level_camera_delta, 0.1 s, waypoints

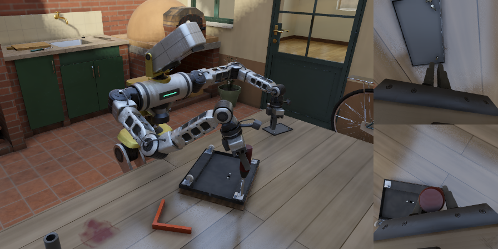R 208 551 858, 43 90 -1, -3 1 -100, 35. L 477 706 1461, 0 100 0, 18 0 -98, 9. Base. Camera 748, 0 43 90, 100 -1 0

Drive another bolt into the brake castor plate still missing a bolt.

R500507499500500500489 L500500499500500500501 B500500500
